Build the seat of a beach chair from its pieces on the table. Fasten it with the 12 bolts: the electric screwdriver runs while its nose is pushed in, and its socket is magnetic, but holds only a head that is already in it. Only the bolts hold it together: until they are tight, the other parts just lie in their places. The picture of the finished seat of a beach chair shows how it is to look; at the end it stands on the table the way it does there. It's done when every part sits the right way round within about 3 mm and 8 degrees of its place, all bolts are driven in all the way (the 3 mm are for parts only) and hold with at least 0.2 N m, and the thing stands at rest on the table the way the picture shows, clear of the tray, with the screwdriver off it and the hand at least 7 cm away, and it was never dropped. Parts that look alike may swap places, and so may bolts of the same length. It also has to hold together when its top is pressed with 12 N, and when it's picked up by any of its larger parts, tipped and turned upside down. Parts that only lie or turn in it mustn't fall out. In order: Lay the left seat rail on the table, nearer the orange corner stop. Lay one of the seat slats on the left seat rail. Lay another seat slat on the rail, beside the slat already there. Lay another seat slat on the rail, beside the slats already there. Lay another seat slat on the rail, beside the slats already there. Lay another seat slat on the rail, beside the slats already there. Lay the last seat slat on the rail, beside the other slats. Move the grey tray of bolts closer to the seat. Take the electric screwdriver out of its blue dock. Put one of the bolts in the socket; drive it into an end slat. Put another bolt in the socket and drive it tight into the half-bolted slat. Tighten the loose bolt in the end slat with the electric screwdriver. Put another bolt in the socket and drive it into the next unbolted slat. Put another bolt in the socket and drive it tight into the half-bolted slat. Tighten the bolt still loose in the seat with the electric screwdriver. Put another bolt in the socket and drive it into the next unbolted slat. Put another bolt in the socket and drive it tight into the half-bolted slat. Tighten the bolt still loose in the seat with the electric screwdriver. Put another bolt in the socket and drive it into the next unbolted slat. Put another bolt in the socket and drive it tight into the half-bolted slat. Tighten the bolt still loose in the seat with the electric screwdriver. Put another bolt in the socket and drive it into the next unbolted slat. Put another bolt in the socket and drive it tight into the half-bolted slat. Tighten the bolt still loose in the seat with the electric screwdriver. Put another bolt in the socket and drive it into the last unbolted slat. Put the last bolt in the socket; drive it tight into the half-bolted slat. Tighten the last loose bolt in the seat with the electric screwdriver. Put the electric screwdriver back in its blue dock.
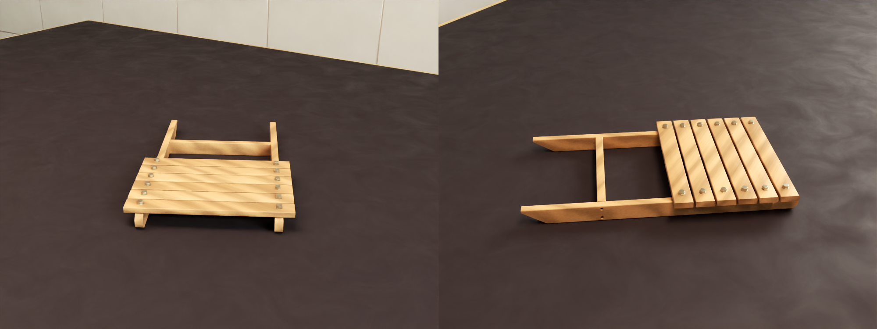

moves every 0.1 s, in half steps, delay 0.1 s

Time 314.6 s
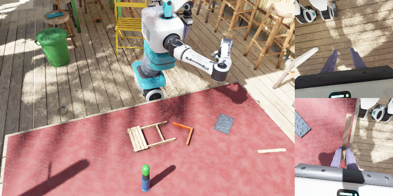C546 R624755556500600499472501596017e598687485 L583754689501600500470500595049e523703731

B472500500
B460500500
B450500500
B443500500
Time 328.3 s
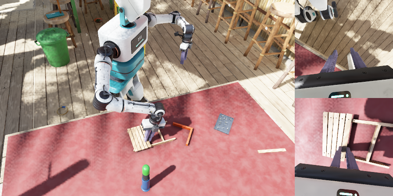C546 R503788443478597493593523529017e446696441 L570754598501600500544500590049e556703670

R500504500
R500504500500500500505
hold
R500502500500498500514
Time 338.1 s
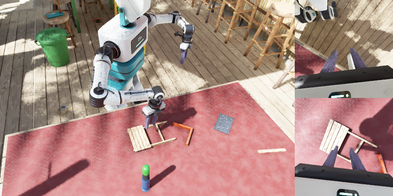C546 R507767457488599495577512562043e442690440 L570754598500600500544500590049e556703670

R508450564509450488500
R507456558508456489500
R505468543505468493500
R503482526503482496500
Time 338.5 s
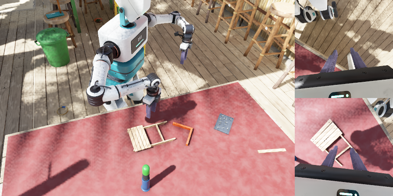C546 R508757471499600498551502586048e440688440 L570754598500600500544500590049e556703670

R501492511502492499500
R501498502502498499505
hold
hold
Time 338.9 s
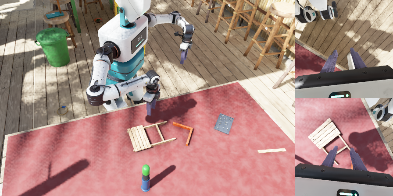C546 R508755473500600499546501589048e440687440 L570754598501600500544500590049e556703670

hold
R500500500500500500505
R500500500500500500497
hold
hold
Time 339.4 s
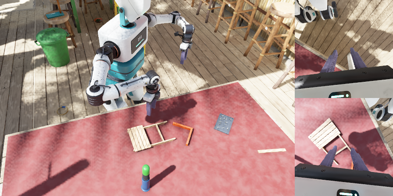C546 R508755473500600499546501589053e440687440 L570754598501600500544500590049e556703670

R500500500500500500507
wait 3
B500500502
R504500503500498500500 L498500505500498500500 B500500509
R514500508500496500500 L497500515500496500500 B500500519
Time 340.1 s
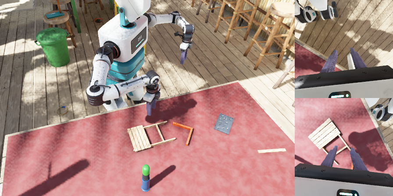C546 R509755473500600499545501589050e440687440 L570754598501600500544500590049e555703670

R526500513500494500500 L495500528500494500500 B500500531
R532500517500492500500 L492500536500492500500 B500500542
R532500521500490500500 L491500537500490500500 B500500551
R529500520500490500500 L490500535500490500500 B500500559
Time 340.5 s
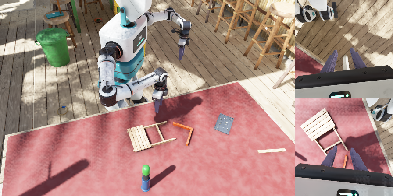C546 R522755481500600500533500594050e458687440 L566754613501600500531500595049e543701684

R527500520500492500500 L488500532500492500500 B500500566
R522498520500494500500 L487500526500494500500 B500500572
R516498516499494498500e524492510 L488500520500494500500 B500500575
R511500512499496498500 L490500515 B500500576
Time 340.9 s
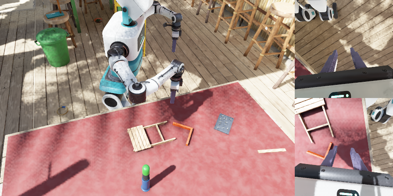C546 R545755502499600500507500600050e493688446 L553754640501600500506500600049e512697703

R507500508 L493500508500498500500 B500500576
R502502504500498500500 B500500575
R499500498 L502500499 B500500571
R495500491500502500500 L506500494501502502500 B500500566
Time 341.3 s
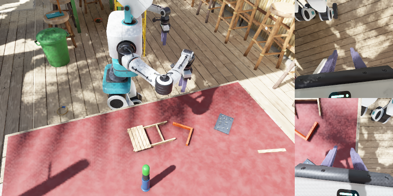C546 R561755527500600499482501598050e525687460 L534754663501600500480500598049e478695714

R492500486500504500500 L510500490501504502500 B500500559
R492500482500506500500 L516500487500506500500 B500500550
R491500475500506500500 L521500484500506500500 B500500541
R490500469502508499500 L526500481500506500500 B500500531
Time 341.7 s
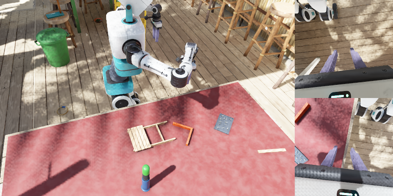C546 R567755544500600499466501594050e543687473 L519754674501600500465500594049e456697715

R491500466502510499500 L531500481500508500500 B500500520
R490500465500510500500 L532500480500510500500
R489500463500508500500 L531500478500510500500 B504500501
R490500469500506500500 L526500481500508500500 B513500500
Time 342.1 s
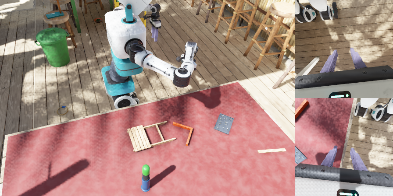C546 R568755544501600499466501594050e545687472 L519754674501600500464500593049e456701714

R496502484498504501500 L515500490 B523500500
R500502496 L510502497500502500500 B533500500
R501502497 B542500500
B549500500
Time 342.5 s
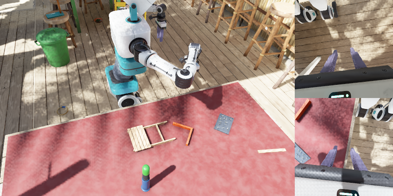C546 R575755543501600499470501595050e550687471 L531754675501600500468500595049e470703716

B555500500
R501500502 B560500500
B564500501
B566500501
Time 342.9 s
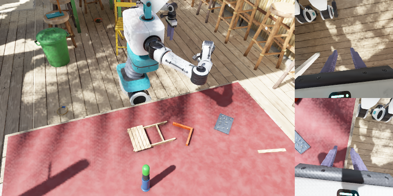C546 R597755550500600499470501595050e573687478 L554754682501600500468500595049e493703723

B567500500
B566500500
B564500500
B561500500
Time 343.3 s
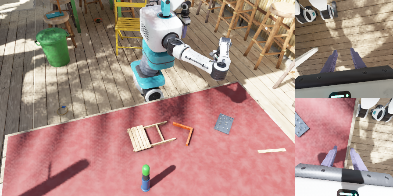C546 R626755559500600499469501595050e601687488 L582754691501600500468500595049e521703733

B556500500
B549500500
R497500499502502499500 B541500500
B533500500
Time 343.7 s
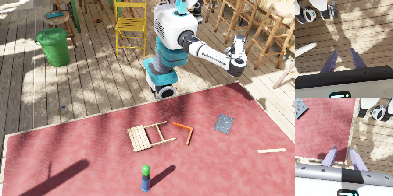C546 R650755567500600499469501595050e625687496 L606754699501600500468500595049e545703740

R499498498500500500500 B524500500
B515500500
hold
hold
